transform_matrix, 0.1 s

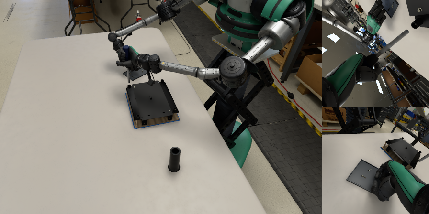R 427 -358 17, -21 -3 -98, -26 97 2, 0, tips 17 36 106, 18 58 108, 7 44 74, -10 40 66, -21 39 59. L 593 -199 219, 90 -44 -6, 44 89 12, 0, tips 35 -64 102, 20 -38 67, 5 -37 67, -10 -33 63, -22 -32 60. Base. Camera 865 750 819, -36 -64 -68, -88 48 1
right matrix: -0.942 -0.259 -0.212 0.427 -0.257 0.966 -0.034 -0.358 0.214 0.023 -0.977 0.017; gripper: 0.000; thumb: 0.017 0.036 0.106; index: 0.018 0.058 0.108; middle: 0.007 0.044 0.074; ring: -0.010 0.040 0.066; little: -0.021 0.039 0.059
left matrix: 0.003 0.442 0.897 0.593 0.135 0.889 -0.438 -0.199 -0.991 0.123 -0.057 0.219; gripper: 0.000; thumb: 0.035 -0.064 0.102; index: 0.020 -0.038 0.067; middle: 0.005 -0.037 0.067; ring: -0.010 -0.033 0.063; little: -0.022 -0.032 0.060
base: 0.000 0.000 0.000

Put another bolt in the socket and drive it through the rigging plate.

right matrix: -0.943 -0.258 -0.212 0.426 -0.257 0.966 -0.034 -0.358 0.213 0.022 -0.977 0.017
left matrix: -0.001 0.442 0.897 0.593 0.137 0.889 -0.438 -0.199 -0.991 0.123 -0.061 0.219; thumb: 0.035 -0.065 0.102; index: 0.020 -0.045 0.059; middle: 0.005 -0.046 0.058; ring: -0.011 -0.043 0.053; little: -0.022 -0.041 0.046
